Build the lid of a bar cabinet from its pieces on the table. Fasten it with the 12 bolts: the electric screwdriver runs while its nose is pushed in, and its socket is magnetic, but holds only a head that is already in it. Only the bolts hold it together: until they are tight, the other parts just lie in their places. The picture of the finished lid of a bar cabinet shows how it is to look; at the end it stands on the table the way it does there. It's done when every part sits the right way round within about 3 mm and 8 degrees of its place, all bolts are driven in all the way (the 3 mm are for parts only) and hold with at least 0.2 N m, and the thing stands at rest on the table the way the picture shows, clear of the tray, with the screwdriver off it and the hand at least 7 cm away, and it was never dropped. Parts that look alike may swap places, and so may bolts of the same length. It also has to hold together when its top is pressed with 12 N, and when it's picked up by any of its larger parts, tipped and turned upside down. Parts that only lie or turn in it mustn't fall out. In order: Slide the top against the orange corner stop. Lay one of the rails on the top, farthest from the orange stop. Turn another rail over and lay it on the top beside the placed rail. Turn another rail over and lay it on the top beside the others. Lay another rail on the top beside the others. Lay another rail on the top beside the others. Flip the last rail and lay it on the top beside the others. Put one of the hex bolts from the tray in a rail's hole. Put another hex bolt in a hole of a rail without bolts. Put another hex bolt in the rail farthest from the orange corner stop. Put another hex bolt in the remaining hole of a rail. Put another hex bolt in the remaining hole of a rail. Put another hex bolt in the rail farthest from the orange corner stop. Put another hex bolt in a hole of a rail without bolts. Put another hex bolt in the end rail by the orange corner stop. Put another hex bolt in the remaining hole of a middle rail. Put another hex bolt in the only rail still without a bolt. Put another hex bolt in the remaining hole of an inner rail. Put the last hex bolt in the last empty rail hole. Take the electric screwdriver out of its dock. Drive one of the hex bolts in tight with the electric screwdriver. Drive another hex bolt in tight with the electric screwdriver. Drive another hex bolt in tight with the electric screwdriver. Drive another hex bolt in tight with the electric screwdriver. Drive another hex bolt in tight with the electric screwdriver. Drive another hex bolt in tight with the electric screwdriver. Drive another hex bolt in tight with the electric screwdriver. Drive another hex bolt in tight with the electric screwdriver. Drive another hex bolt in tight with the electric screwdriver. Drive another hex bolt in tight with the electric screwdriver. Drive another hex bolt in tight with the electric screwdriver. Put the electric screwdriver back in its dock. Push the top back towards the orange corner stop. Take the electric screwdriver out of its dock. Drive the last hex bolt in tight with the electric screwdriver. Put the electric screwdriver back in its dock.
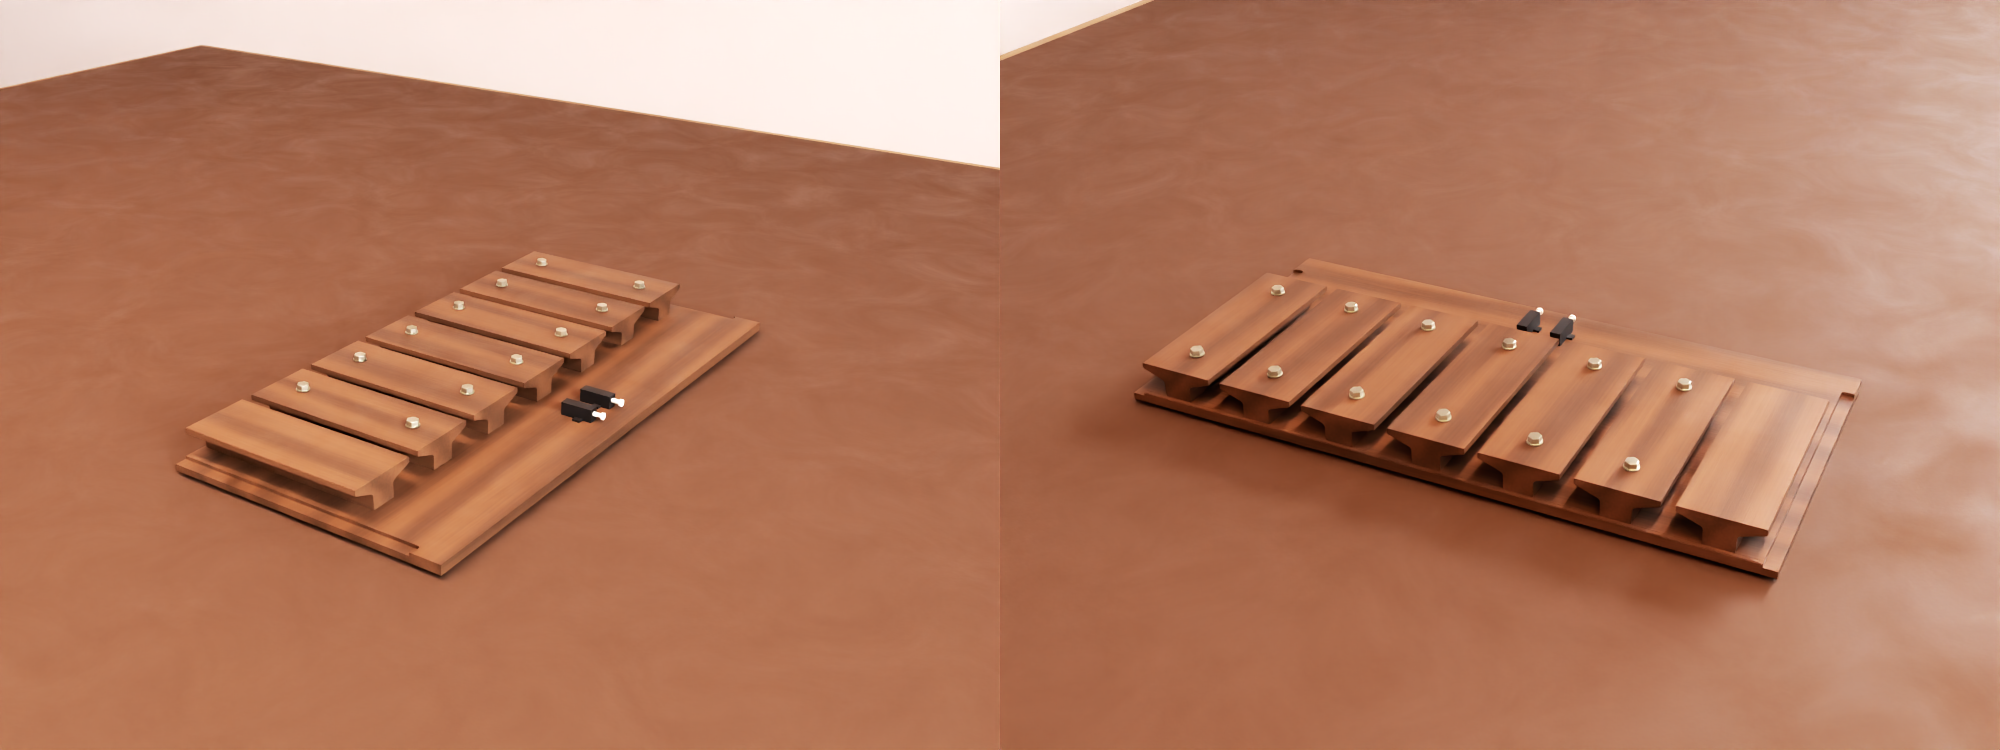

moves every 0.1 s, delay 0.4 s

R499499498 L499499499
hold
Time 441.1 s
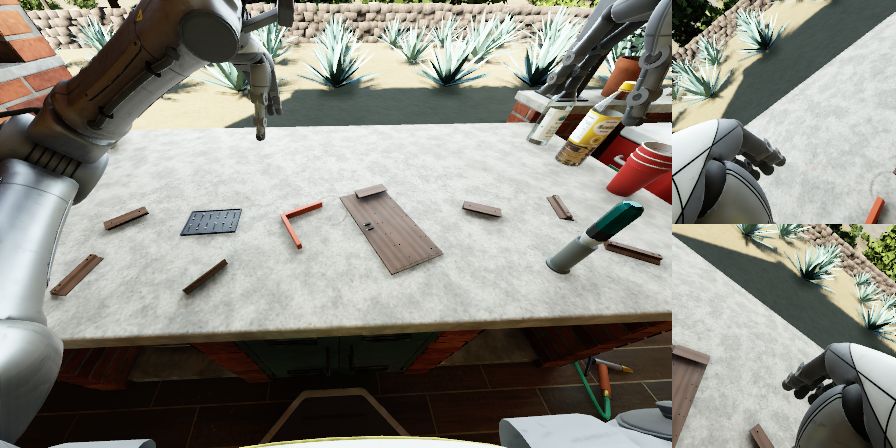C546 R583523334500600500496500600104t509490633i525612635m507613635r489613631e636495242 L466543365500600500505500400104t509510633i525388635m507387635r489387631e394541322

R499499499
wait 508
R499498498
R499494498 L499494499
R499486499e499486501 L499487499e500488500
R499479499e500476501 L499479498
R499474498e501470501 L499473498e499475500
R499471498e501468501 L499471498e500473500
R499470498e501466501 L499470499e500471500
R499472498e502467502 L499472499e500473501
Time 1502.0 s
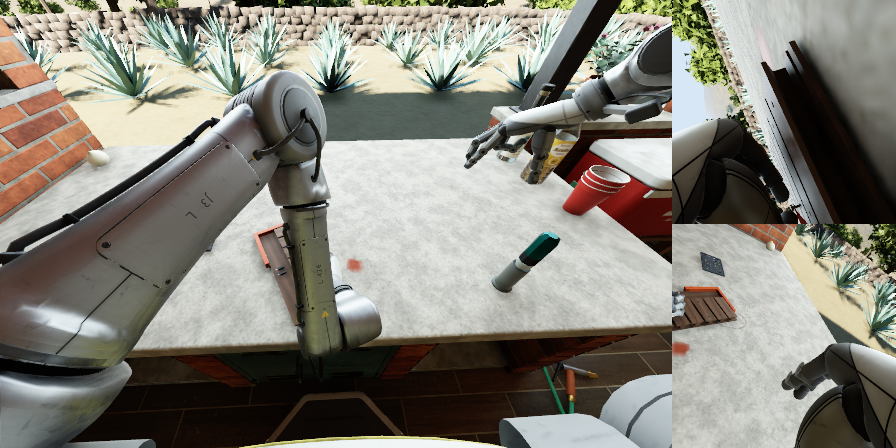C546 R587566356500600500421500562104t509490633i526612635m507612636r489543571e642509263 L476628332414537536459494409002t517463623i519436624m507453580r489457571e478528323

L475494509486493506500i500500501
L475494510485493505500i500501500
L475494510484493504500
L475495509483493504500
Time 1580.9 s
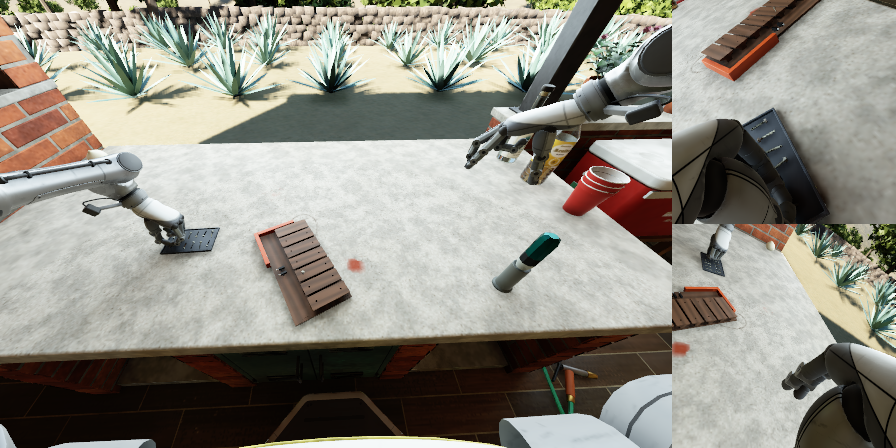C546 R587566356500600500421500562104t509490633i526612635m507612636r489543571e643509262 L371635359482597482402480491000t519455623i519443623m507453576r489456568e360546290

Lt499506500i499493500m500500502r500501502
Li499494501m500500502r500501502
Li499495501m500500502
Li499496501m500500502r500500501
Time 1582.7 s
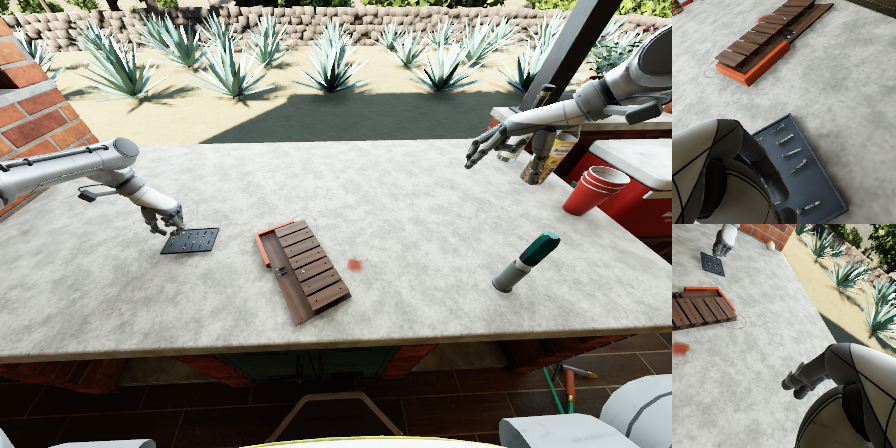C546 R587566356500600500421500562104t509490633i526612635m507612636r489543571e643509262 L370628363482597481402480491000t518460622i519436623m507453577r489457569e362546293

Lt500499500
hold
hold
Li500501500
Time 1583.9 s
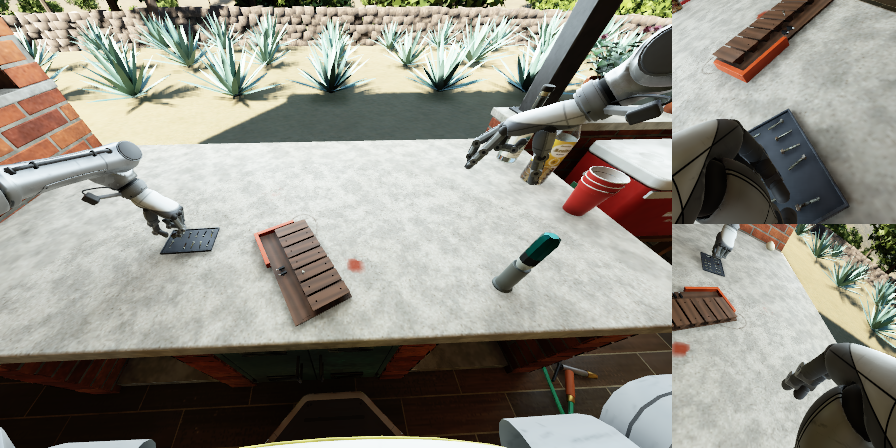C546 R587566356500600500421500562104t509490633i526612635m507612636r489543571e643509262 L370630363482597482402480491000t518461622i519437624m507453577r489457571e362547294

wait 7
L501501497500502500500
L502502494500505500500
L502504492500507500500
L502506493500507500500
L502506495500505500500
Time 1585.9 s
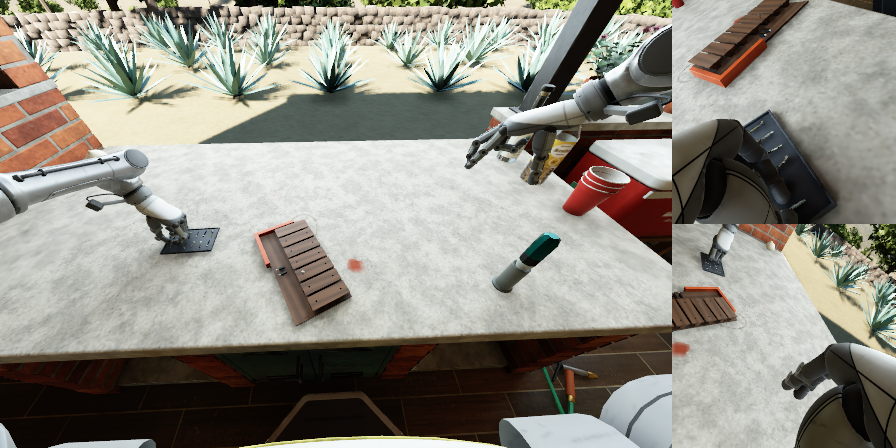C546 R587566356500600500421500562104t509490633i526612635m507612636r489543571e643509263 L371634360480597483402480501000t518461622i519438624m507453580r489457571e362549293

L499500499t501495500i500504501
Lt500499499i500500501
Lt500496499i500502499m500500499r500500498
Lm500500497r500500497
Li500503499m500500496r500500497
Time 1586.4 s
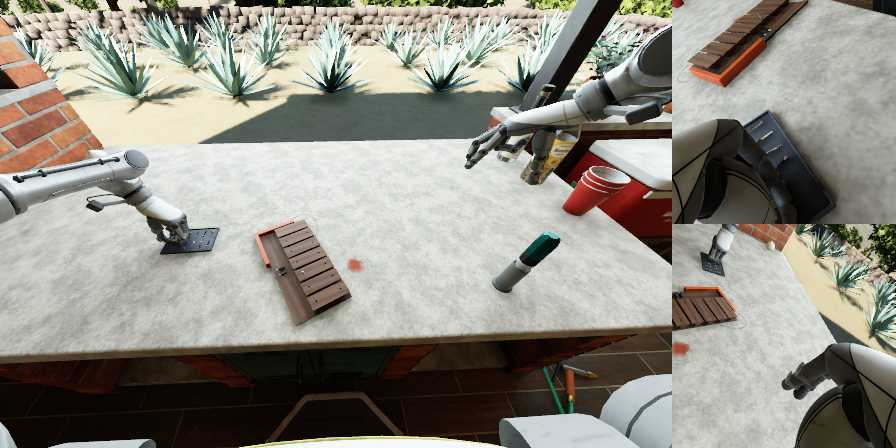C546 R587566356500600500421500562104t509490633i526612635m507612636r489543571e643509263 L371635360480597483402480501000t518457623i519442623m507453580r489457571e362549293

Lt500497499r500500497
Lm500500497r500499497
Lm500500497
Li500502499r500499498
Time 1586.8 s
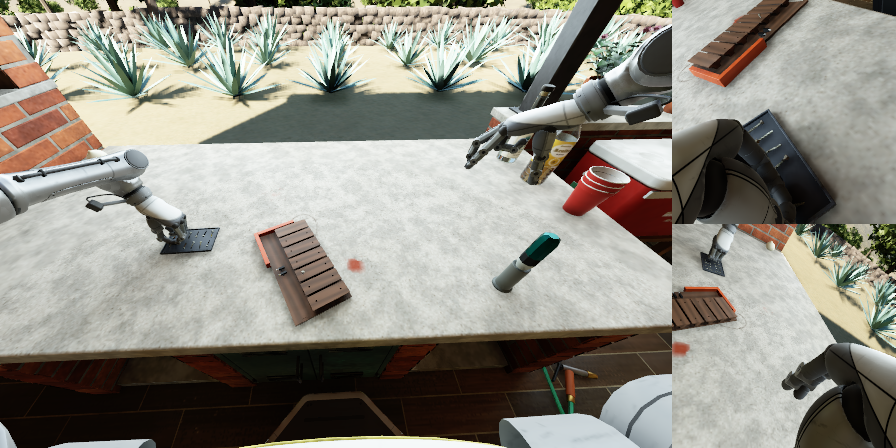C546 R587566356500600500421500562104t509490633i526612635m507612636r489543571e643509263 L371635360480597483402480501000t519455622i520443623m507453578r489456569e362549293

hold
hold
hold
hold
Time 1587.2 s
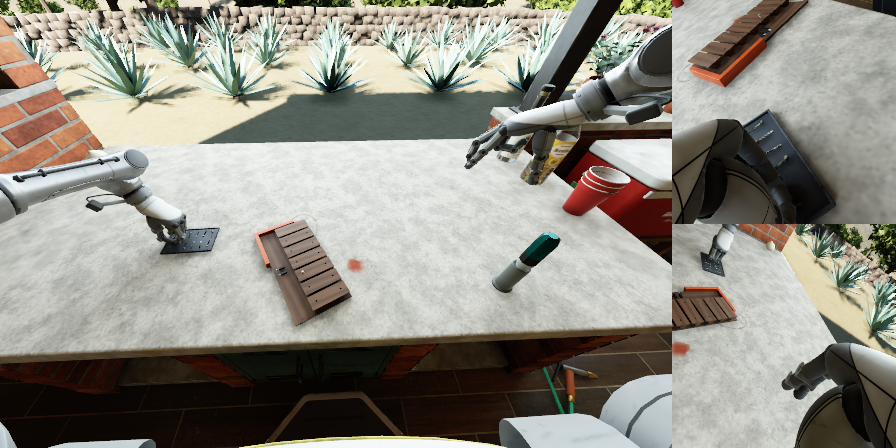C546 R587566356500600500421500562104t509490633i526612635m507612636r489543571e643509263 L371635360480597483402480501000t519455622i520443623m507453573r489455565e362549293

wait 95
Lt500497499
hold
hold
hold
hold
hold
hold
hold
hold
hold
hold
hold
hold
hold
hold
hold
hold
hold
hold
hold
hold
hold
hold
hold
hold
hold
hold
hold
hold
Lt500497499
L500496499i500501499e502496502
Re499499503 L501490498t500498499m499500501r500500501
L506482498499499501500e500489500
Re499504502 L514476498497499503500i500501500r500500502
L528475498495498507500m500500501e507482508
Re499504502 L540483496492496511500r500501501
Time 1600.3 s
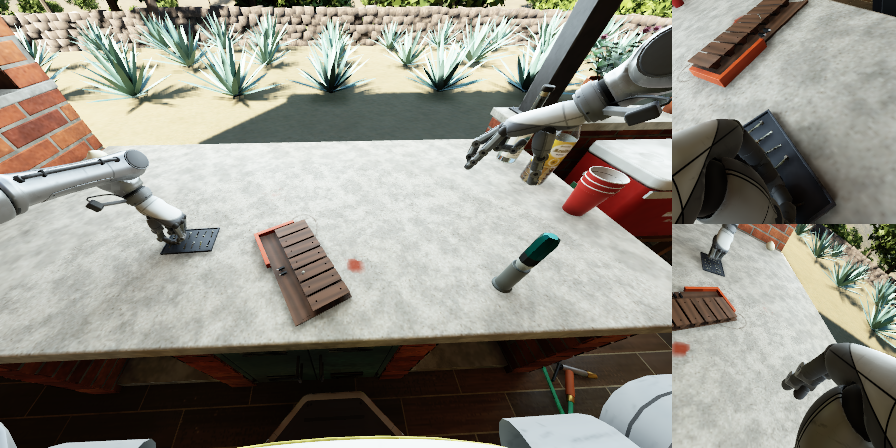C546 R587567356500600500421500562104t509490633i526612635m507612636r489543571e643509263 L371635360480597483402480501000t519455622i520443623m507453573r489455564e362549293

L547482496491495513500m500500502
L551485494490495514500t500499500
L552486492491495514500r500500501
L551485491493494515500
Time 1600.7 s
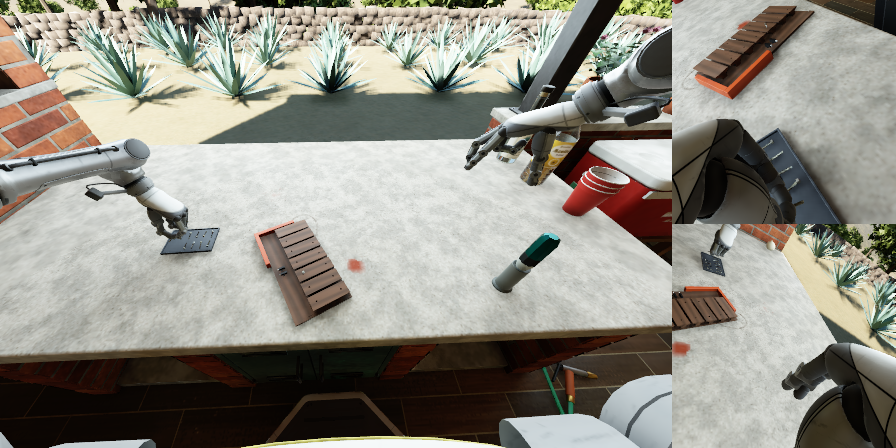C546 R587565356500600500421500562104t509490633i526612635m507612636r489543571e643509263 L377625359475595479403475501000t519455622i519443624m507453574r489455566e362542293

L549486490495494516500i501502499
L546486489496494517500
L544487489498494517500i500502499e529486522
L541490488501494517500
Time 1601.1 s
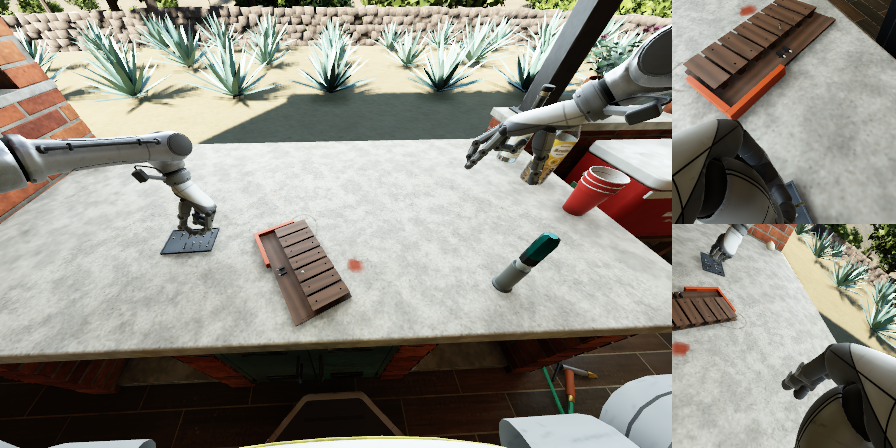C546 R587566356500600500421500562104t509490633i526612635m507612636r489543571e643509262 L398619357458584464411455498000t519455622i519442624m507453575r489456567e369536301

L538492487504495517500
L537494486505495516500
L535495486507495515500e532488517
L533495487509495515500
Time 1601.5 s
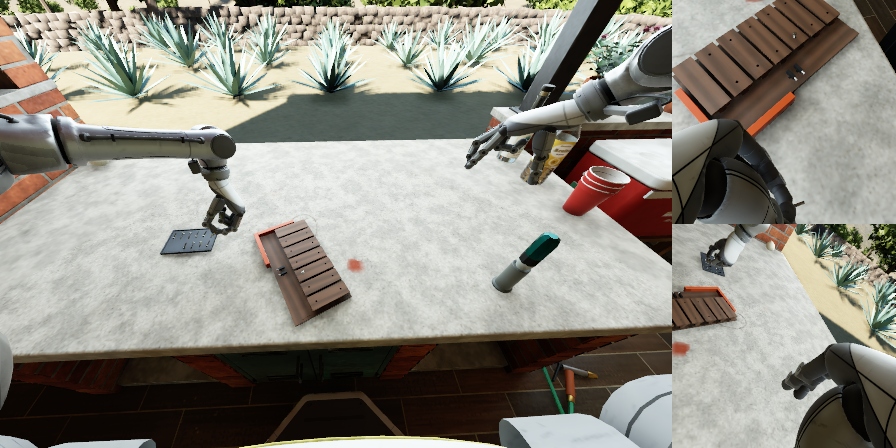C546 R587566356500600500421500562104t509490633i526612635m507612636r489543571e643509262 L418612352442568455426433494000t519455622i520443623m507453576r489456568e380530310

L531497487510495514500
L528499486511495513500
L526499486512496513500
L525499485513496512500
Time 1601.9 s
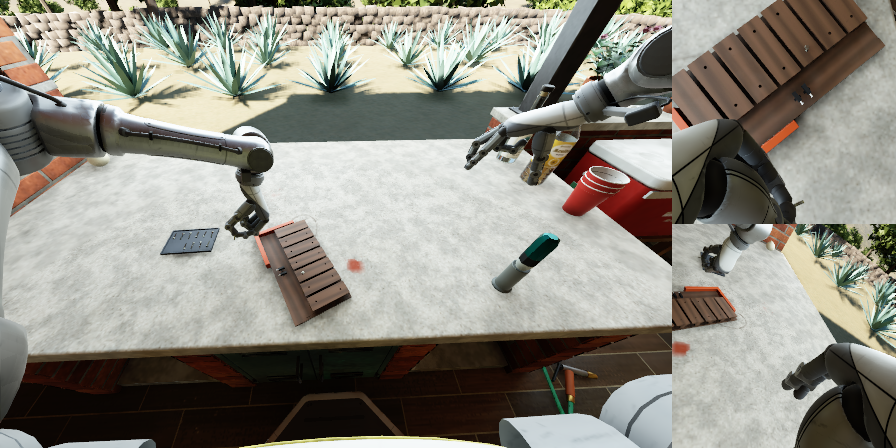C546 R587566356500600500421500561104t509490633i526612635m507612636r489543571e643509262 L434609347430555455446418483000t519455623i519443623m507453576r489456568e393524318

L524499485514496511500
L522499486515497510500
L521501486516497509500e536493506
L520502487516498508500
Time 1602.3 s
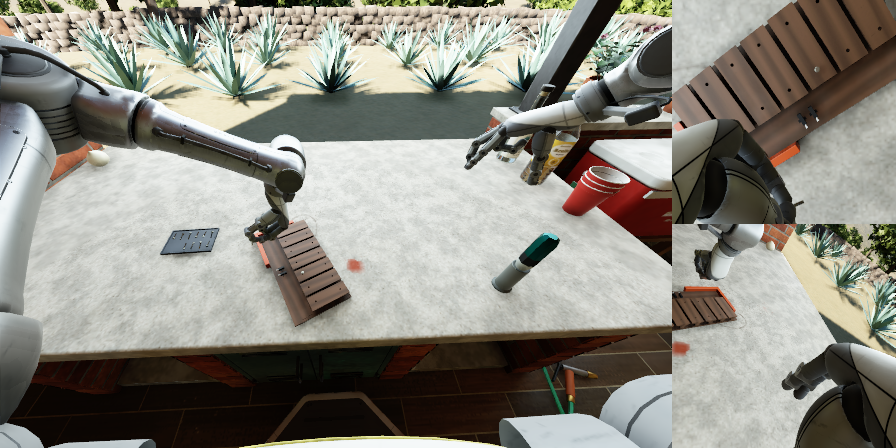C546 R587566356500600500421500562104t509490633i526612635m507612636r489543571e643509262 L446609341422546458466412466000t519455623i519443623m507453576r489456568e406520323

L519502487516498507500
L518503487517498506500
L516504487518499505500
L516505487518500504500
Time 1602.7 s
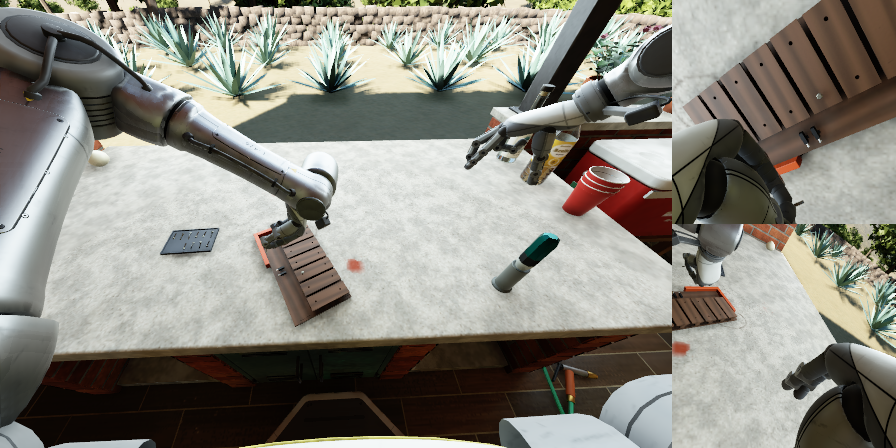C546 R587566356500600500421500561104t509490633i526612635m507612636r489543571e642509262 L456608336417542464482418445000t519455623i519443623m507453576r489456568e420516326

L516505488518500503500
L515505489518500502500
L514507489518501501500e539502497
L513508489519502501500e548495492
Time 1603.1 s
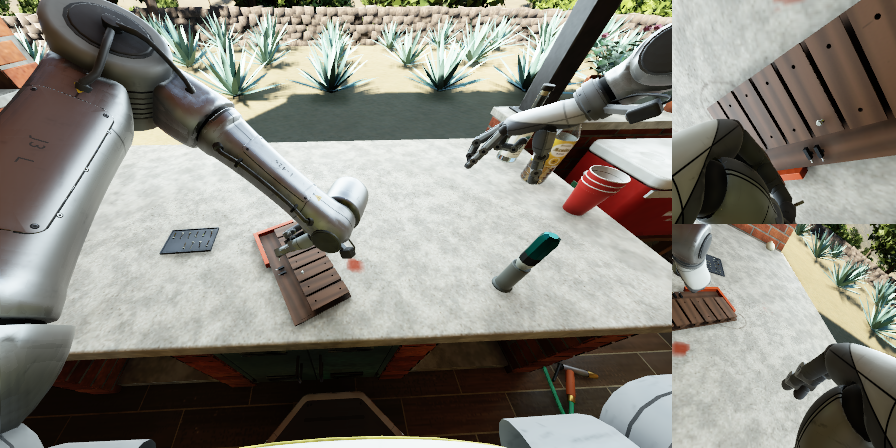C546 R587566356500600500421500562104t509490633i526612635m507612636r489543571e642509262 L464610331414542473491434425000t519455623i519443623m507453576r489456568e435515328

L513507489519502501500e548498490
L513507489518502500500
L511509490517502499500
L510510490517502498500
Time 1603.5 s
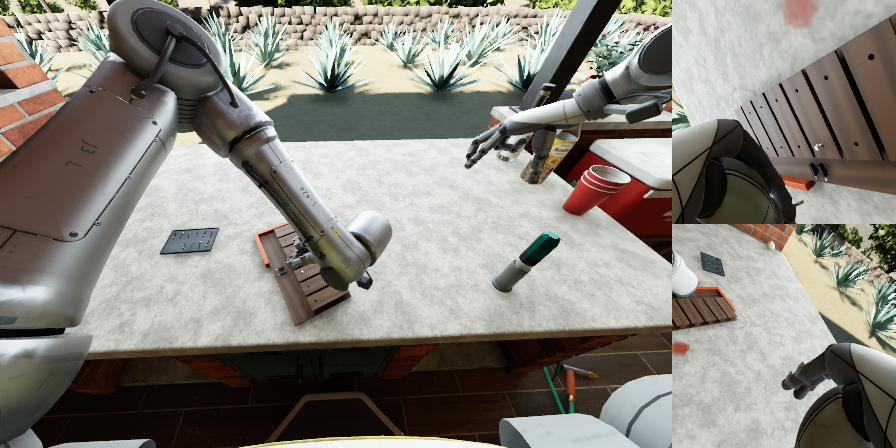C546 R587566356500600500421500561104t509490633i526612635m507612636r489543571e642509263 L471613328412545485493457410000t519455623i519443623m507453576r489456568e451515328

L509513491514502499500
L507516493510502500500
L503513496505501500500
L500509498
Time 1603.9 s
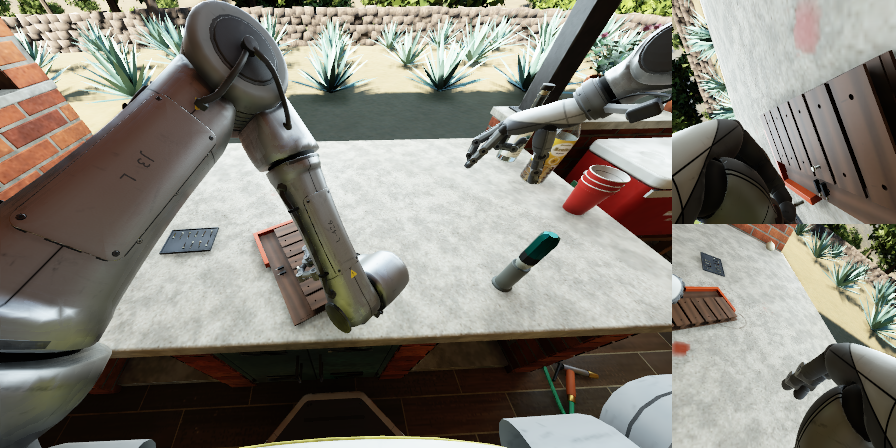C546 R587565356500600500421500562104t509490633i526612635m507612636r489543571e642509263 L476616325411546499491480402000t519455623i519443623m507453576r489456568e469517324

L498505499
L499502499
hold
L500500498
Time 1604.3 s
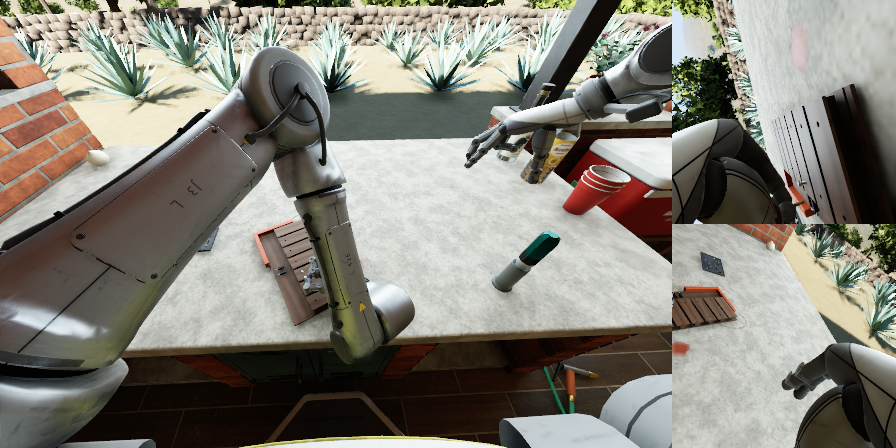C546 R587565356500600500421500562104t509490633i526612635m507612636r489543571e642509263 L480622322412547510488498401000t519455623i519443623m507453576r489456568e480525322

L499501499
hold
hold
L499500499
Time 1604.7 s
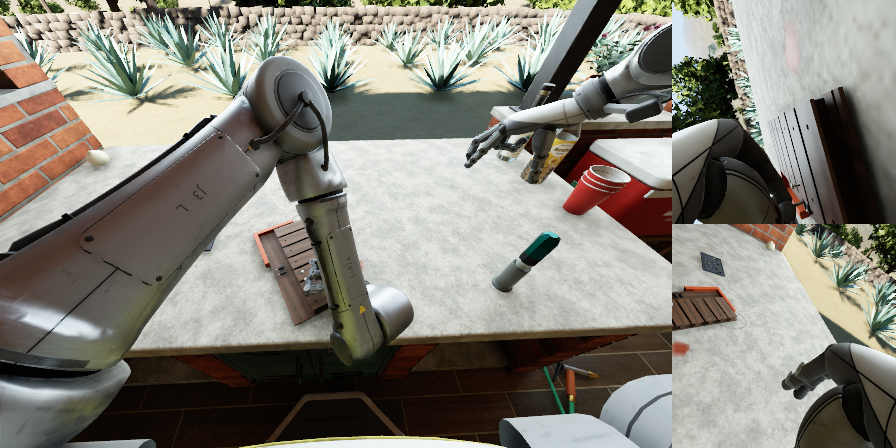C546 R587565356500600500421500561104t509490633i526612635m507612636r489543571e642509263 L480624322412547510488499401000t519455623i519443623m507453576r489456568e480526322

L499500499501500500500
hold
hold
hold
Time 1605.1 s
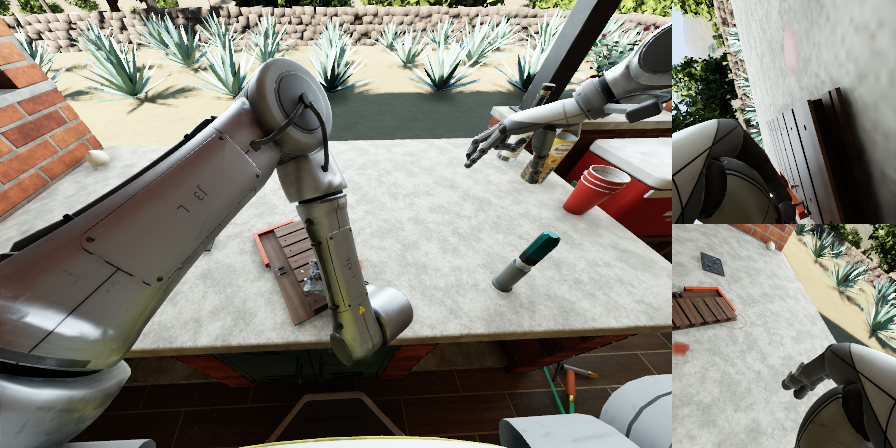C546 R587565356500600500421500562104t509490633i526612635m507612636r489543571e642509263 L480625322412547510488499401000t519455623i519443623m507453576r489456568e480526322

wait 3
Lt499499499
Lt499499499
Lt499499499
Lt499498500
Lt499498500
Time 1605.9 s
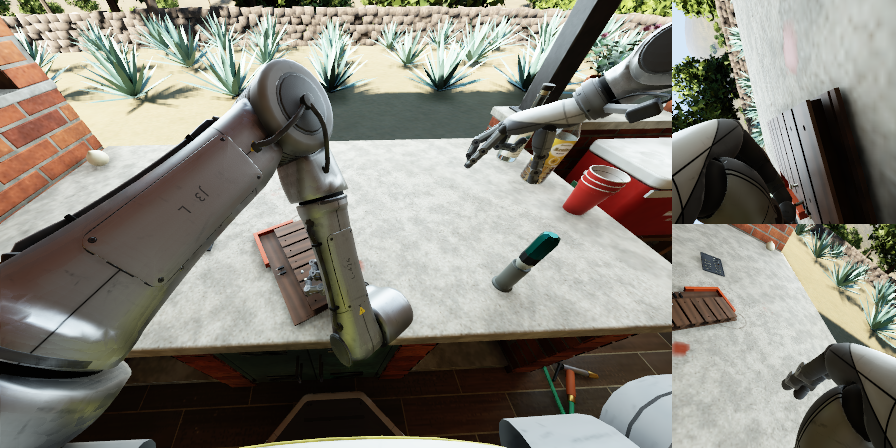C546 R587565356500600500421500562104t509490633i526612635m507612636r489543571e642509263 L480625322412546510488499401000t519455623i519443623m507453576r489456568e480527322

Lt499498500
Lt499499499
Lt499499499
Lt499499499
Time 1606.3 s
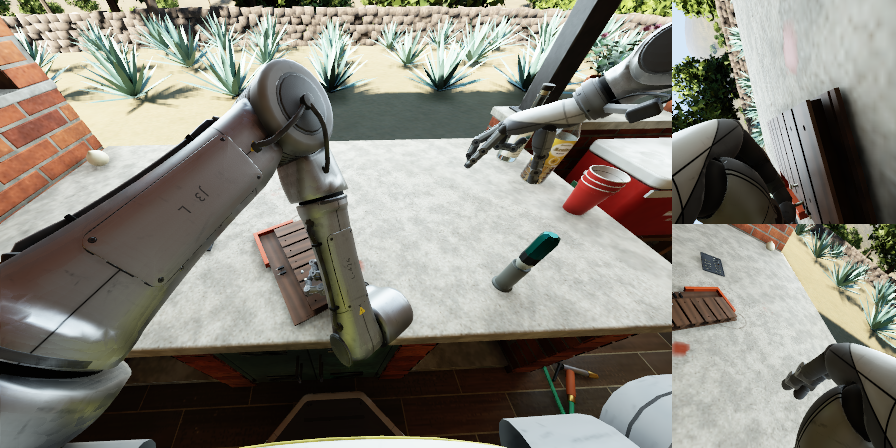C546 R587565356500600500421500562104t509490633i526612635m507612636r489543571e642509263 L480625322412546510488499401000t519455622i520443623m507453576r489456568e480527322

Lt499499499
hold
Lt499498500
Lt499498500
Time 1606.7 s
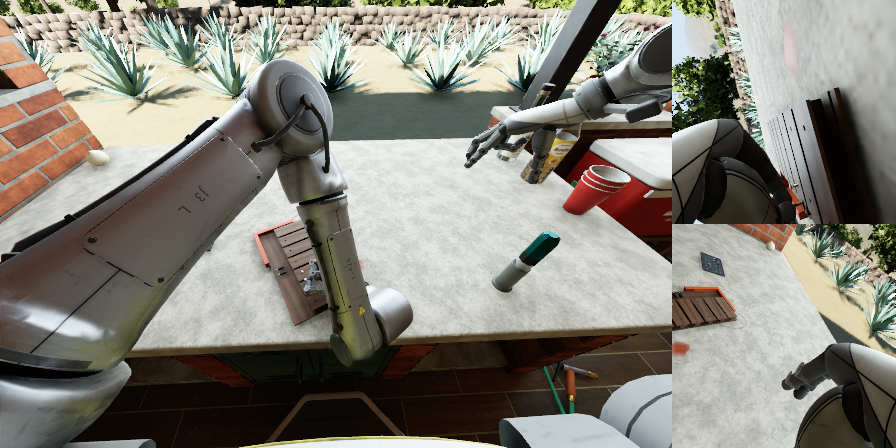C546 R587565356500600500421500562104t509490633i526612635m507612636r489543571e642509263 L480625322412546510488499401000t519455622i520443623m507453576r489456568e480527322

Lt499498500
Lt499499499
Lt499499499
Lt499499499
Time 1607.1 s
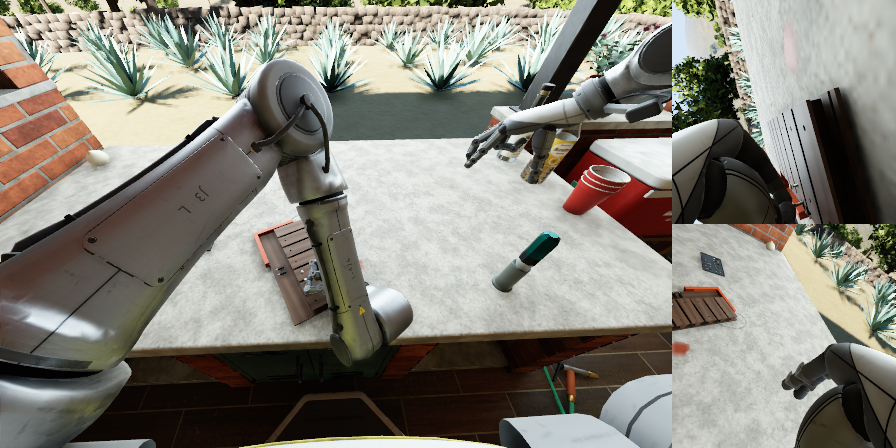C546 R587565356500600500421500562104t509490633i526612635m507612636r489543571e642509263 L480625322412546510488499401000t519455623i520443623m507453576r489456568e480527322

Lt499498499
Lt499498499
Lt499498500
Lt499498500
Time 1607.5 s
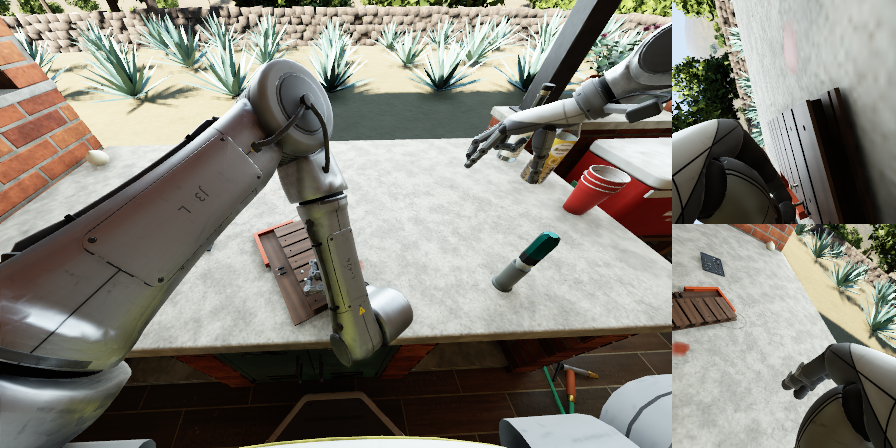C546 R587565356500600500421500562104t509490633i526612635m507612636r489543571e642509263 L480625322412546510488499401000t519455622i520443623m507453576r489456568e480527322

Lt499499499
Lt499499499
Lt499499499
hold
hold
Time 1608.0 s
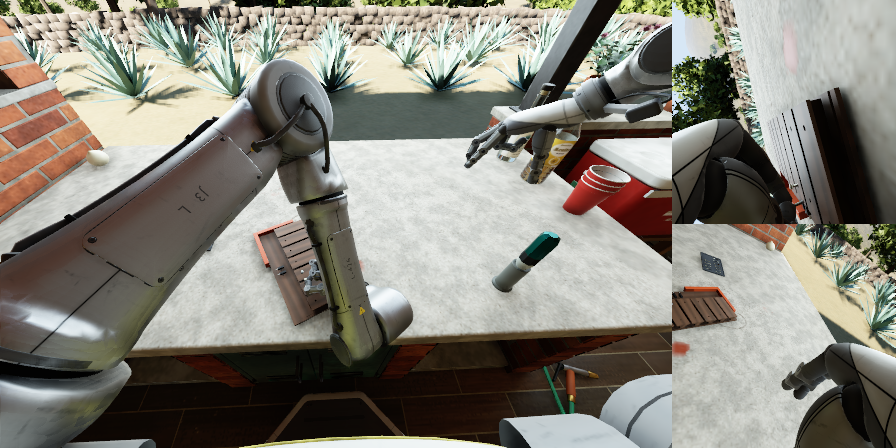C546 R587565356500600500421500562104t509490633i526612635m507612636r489543571e642509263 L480625322412546510488499401000t519455623i519443623m507453576r489456568e480527322

Lt499498500
Lt499498500
Lt499499499
Lt499499499
Lt499499499
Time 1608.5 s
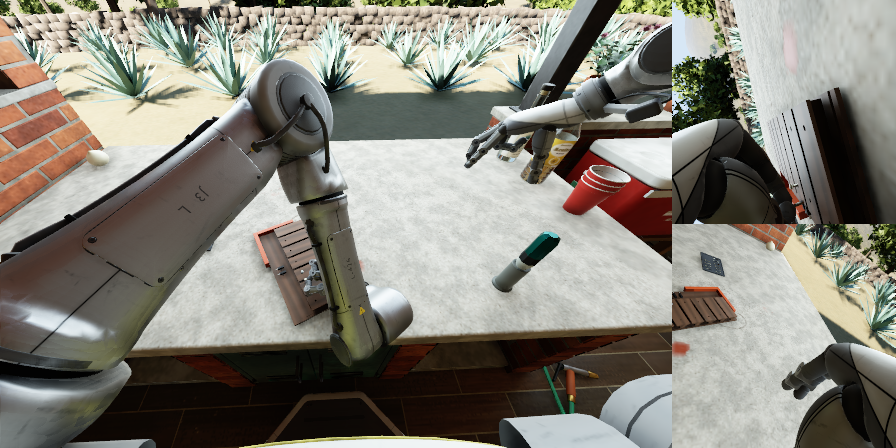C546 R587565356500600500421500562104t509490633i526612635m507612636r489543571e642509263 L480625322412546510488499401000t519455622i520443623m507453576r489456568e480527322

hold
Lt499498500
Lt499498500
Lt499499499
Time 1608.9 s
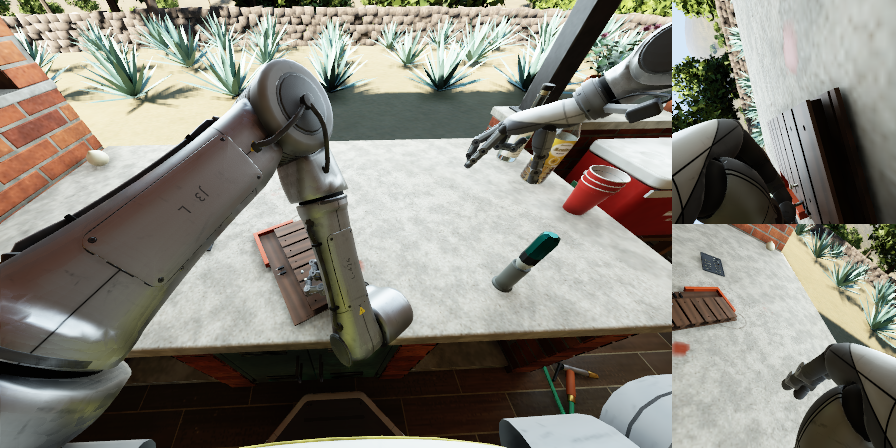C546 R587565356500600500421500562104t509490633i526612635m507612636r489543571e642509263 L480625322412546510488499401000t519455622i520443623m507453576r489456568e480527322

L499500499500500501500t499499499
L500500499499501502500t499499499e498506502
L500501499498502504500e497511504
L500502499498502506500t499498500e498513503
